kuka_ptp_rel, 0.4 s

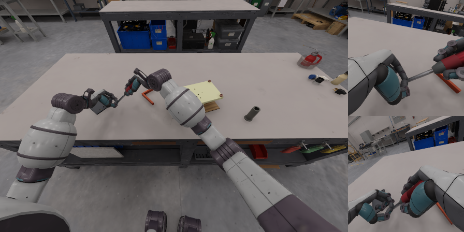R joints 68 1 -49 92 41 -59 57, 691 344 138, -27 72 -63, 95 31 -6, 23, tips 20 35 153, 33 78 155, 9 78 154. L joints 22 39 15 116 46 -64 52, 655 429 58, 28 -55 -79, -85 -53 7, 0, tips 24 -50 133, 28 -66 135, 9 -54 85. Torso joints 417. Base. Head 8 54. Camera 216 10 599, 58 8 -81, 14 -99 0

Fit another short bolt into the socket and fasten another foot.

R: GRIP(7.4)
L: GRIP(0.1)
L: SET_thumb({thumb_x -1.0, thumb_y -0.8, thumb_z 0.7})
L: SET_index({index_x -0.5, index_y 0.4, index_z 0.0})
L: SET_middle({middle_x 0.0, middle_y 0.0, middle_z -1.2})
